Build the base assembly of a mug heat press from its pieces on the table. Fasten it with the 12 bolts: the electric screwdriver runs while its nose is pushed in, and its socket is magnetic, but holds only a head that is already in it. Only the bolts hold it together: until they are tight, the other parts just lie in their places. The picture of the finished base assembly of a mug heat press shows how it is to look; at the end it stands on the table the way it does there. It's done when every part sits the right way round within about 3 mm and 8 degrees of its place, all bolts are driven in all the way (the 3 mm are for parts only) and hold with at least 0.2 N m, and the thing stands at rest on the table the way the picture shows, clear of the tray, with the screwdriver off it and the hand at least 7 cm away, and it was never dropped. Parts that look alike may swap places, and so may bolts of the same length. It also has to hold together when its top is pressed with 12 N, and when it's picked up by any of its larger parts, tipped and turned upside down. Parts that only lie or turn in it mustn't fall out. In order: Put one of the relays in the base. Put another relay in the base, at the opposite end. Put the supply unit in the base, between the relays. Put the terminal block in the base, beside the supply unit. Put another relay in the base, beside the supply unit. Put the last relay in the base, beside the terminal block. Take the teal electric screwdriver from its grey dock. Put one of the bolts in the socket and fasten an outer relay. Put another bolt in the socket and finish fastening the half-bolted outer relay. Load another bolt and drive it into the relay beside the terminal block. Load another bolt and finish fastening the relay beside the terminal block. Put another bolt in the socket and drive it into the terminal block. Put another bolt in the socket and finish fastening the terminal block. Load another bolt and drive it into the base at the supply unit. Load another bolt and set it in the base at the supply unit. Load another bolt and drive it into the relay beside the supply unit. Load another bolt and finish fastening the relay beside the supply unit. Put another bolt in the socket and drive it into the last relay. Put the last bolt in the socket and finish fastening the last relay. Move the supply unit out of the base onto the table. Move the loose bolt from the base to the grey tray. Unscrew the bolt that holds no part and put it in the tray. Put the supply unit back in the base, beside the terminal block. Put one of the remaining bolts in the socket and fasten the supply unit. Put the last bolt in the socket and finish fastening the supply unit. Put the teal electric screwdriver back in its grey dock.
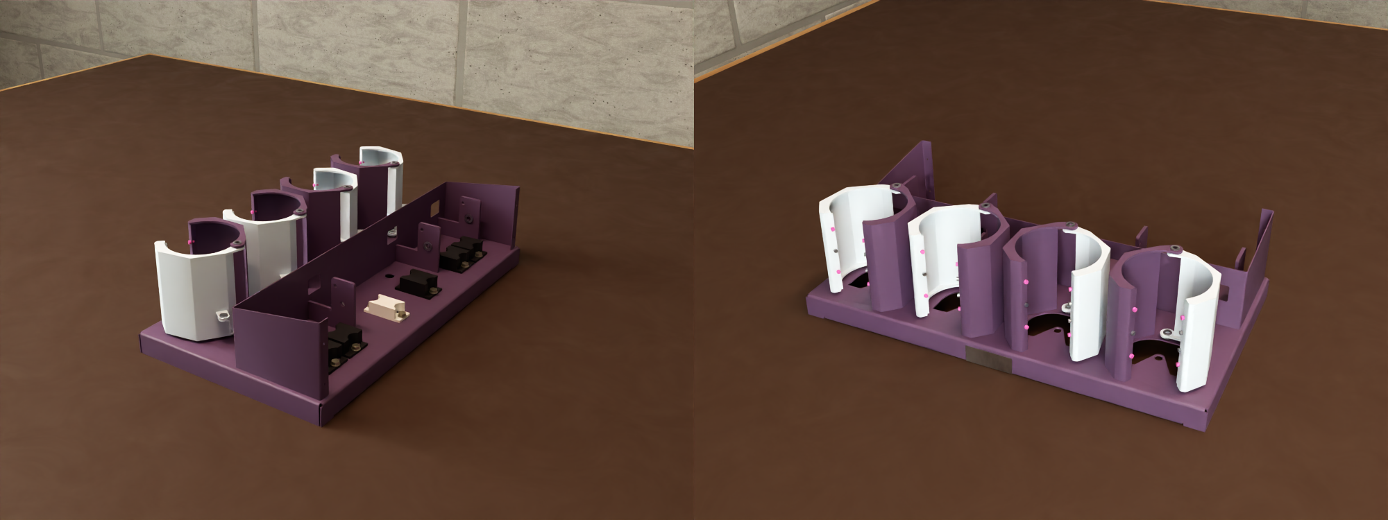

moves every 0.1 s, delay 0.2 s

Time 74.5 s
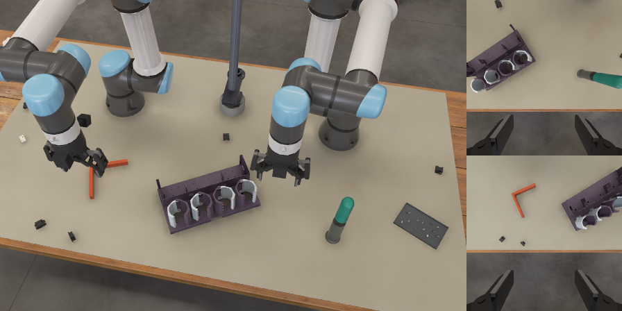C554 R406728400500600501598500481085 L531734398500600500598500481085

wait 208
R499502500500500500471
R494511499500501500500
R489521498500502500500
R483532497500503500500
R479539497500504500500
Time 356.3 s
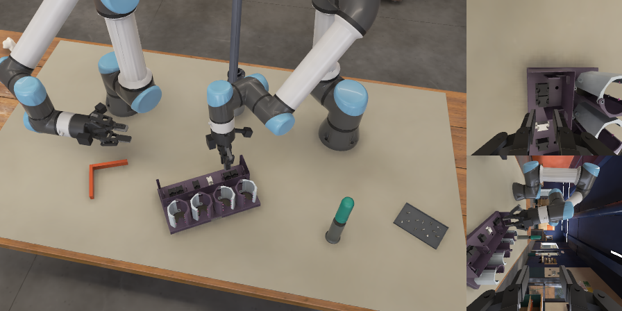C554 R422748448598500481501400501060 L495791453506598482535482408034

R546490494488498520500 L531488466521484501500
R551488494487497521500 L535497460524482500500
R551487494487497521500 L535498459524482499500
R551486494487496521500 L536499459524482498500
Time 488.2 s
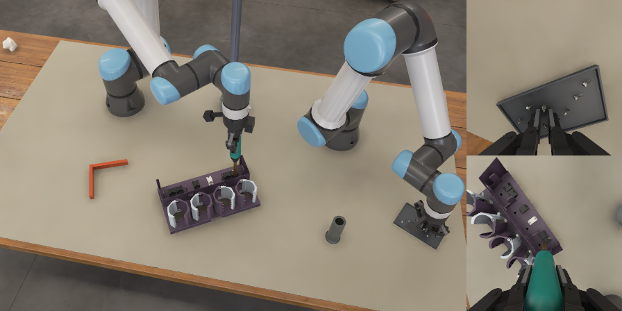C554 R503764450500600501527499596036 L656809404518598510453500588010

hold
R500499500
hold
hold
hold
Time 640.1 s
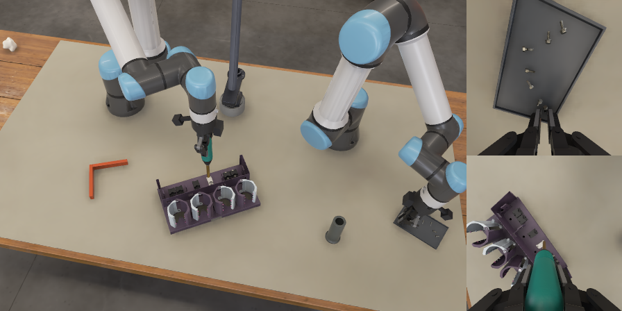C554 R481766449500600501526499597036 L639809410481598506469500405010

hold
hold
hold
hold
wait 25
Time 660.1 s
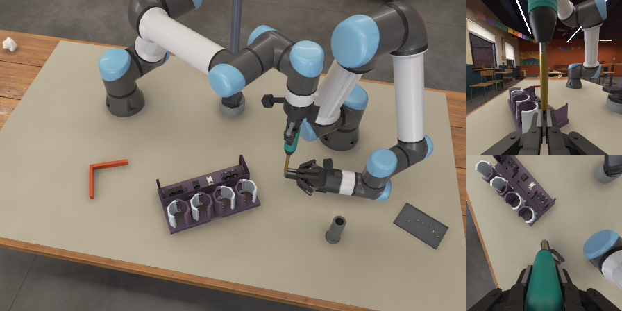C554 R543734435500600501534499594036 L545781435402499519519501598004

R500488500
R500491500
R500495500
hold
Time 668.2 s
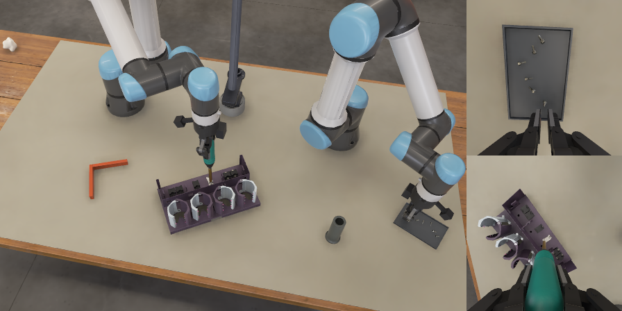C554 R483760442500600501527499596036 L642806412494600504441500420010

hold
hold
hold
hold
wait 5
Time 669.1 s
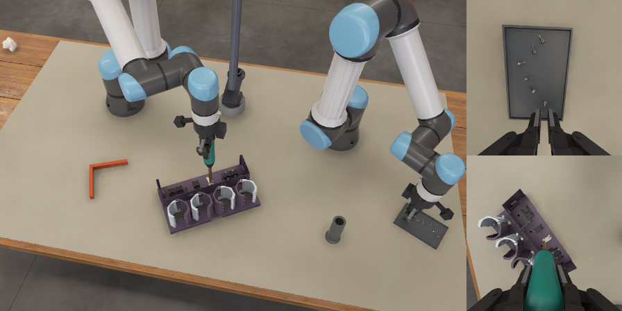C554 R483760442500600501527499596036 L642806412494600504441500420010

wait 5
R500500500 L500501500
R501503499 L500504499
R501505498 L500506499
R500504499 L500506500
R500502500 L500504500
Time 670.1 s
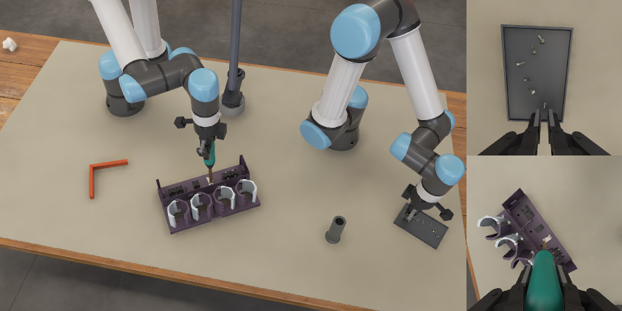C554 R483762442500600501527499596036 L642807412494600504441500420010

R499501500 L501503500
R499500501 L501502500
hold
R501499501 L500501499
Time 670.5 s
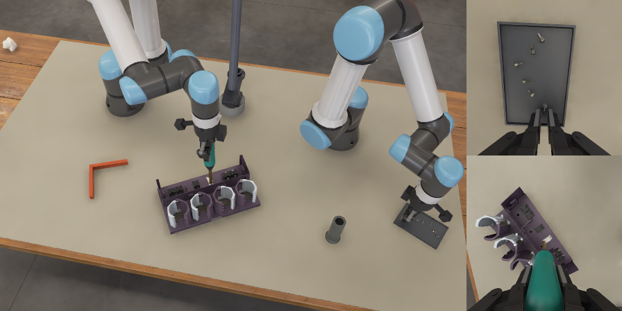C554 R483763442500600501527499596036 L642809412494600504441500420010

R502500500
L500500500
R500499499
R498499499
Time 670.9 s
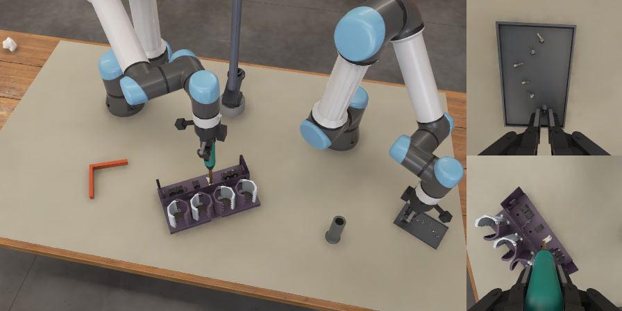C554 R483763442500600501527499596036 L642810412494600504441500420010

hold
R499499501
R501499502
R502499501
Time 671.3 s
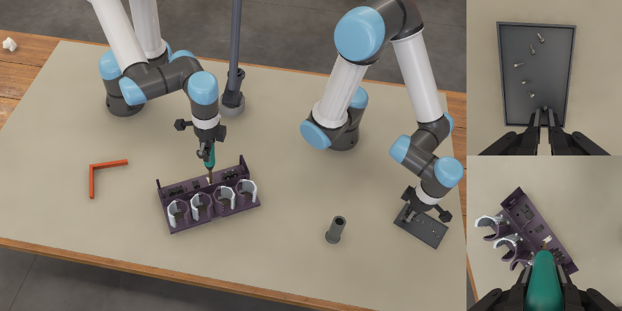C554 R483763442501600501527498596036 L642809412494600504441500420010

R502499499
R500499498
R499499499
R498500500
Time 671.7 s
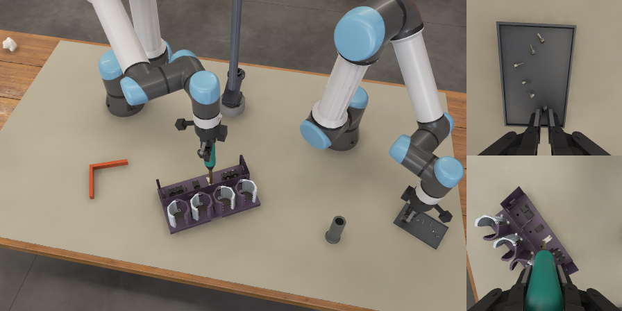C554 R483763442500600501527499596036 L642809412494600504441500420010

R499500501
R500499501
R501499501
R501500500
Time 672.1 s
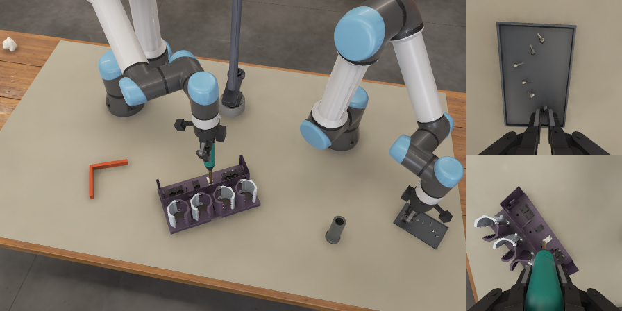C554 R483764442501600501527499596036 L642809412494600504441500420010

hold
hold
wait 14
L500500500500500500490
R500501500
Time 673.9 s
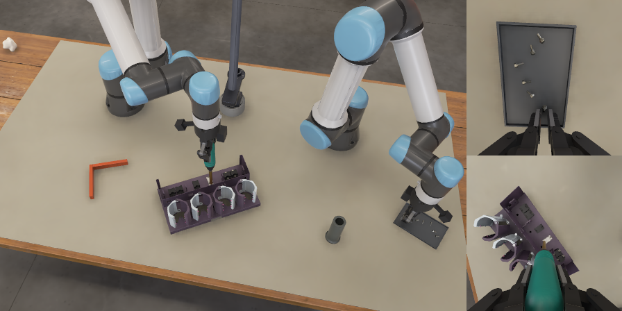C554 R483764442500600501527499596036 L642809412494600504441500420010

R500503500
R500504500500500499500
hold
R500503500
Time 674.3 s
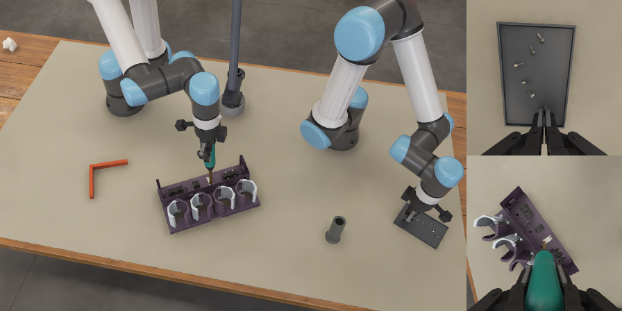C554 R483764442500600501527499596036 L642809412494600504441500420002

R501503500
R501503501
R500503501
hold
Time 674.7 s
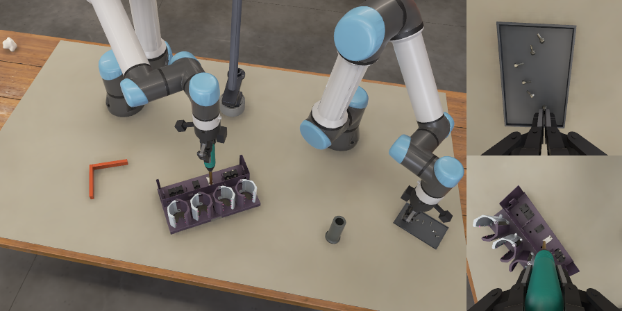C554 R483765442500600501527499596036 L642809412494600504441500420002

R499503500
hold
R500503500 L500501500500500500506
R501503500
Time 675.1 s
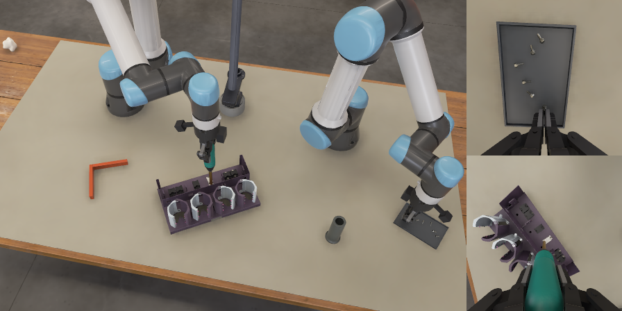C554 R483765442501600501527499596036 L642809412494600504441500420002

L500502500
R501504501
L500502500
hold
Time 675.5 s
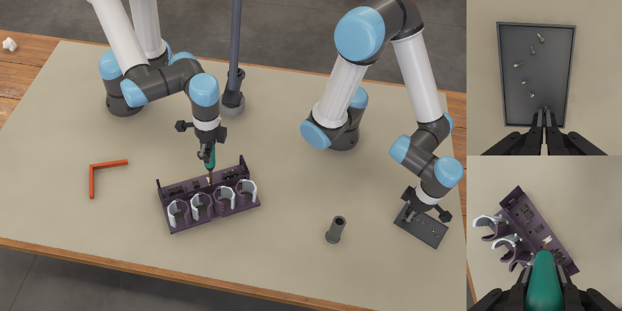C554 R483765442500600501527499596036 L642810412495600504441500420003

hold
hold
R500503500
hold
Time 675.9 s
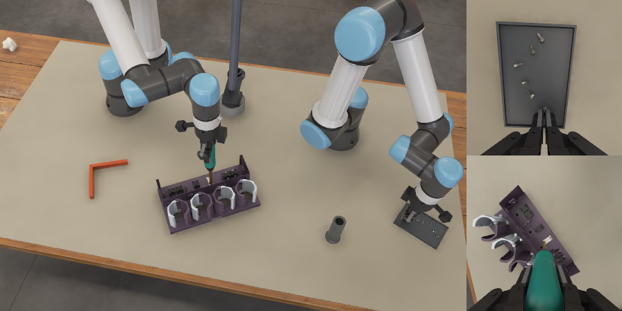C554 R483765442500600501527499596036 L642810412495600504441500420002

R500504500
hold
hold
hold
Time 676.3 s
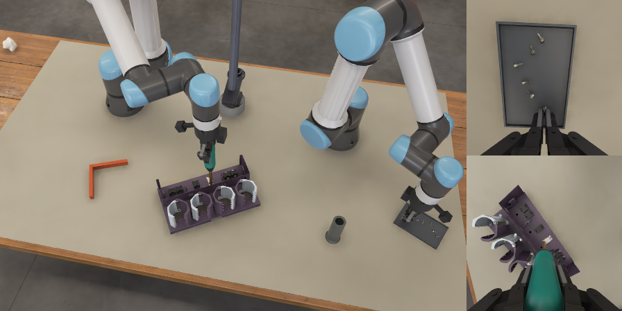C554 R483766442500600501527499596036 L642810412495600504441500420002

hold
R500504501
hold
hold
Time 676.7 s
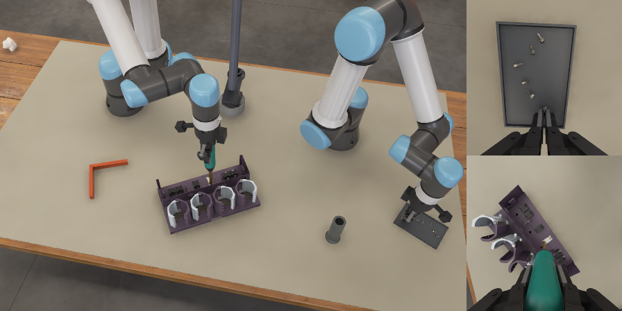C554 R483766442500600501527499596036 L642810412495600504441500420002

hold
hold
hold
hold
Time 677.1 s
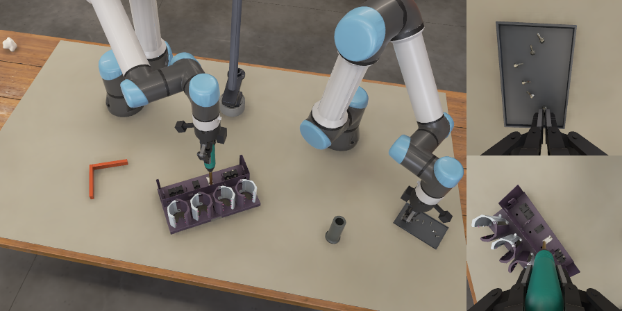C554 R483766442500600501527499596036 L642810412495600504441500420002

hold
R500504500
hold
hold
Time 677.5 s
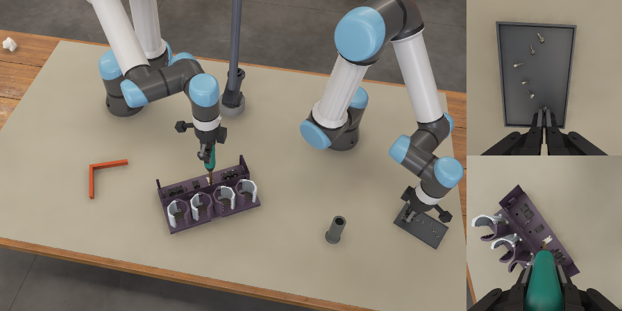C554 R483766442500600501527499596036 L642810412495600504441500420002

hold
hold
hold
hold
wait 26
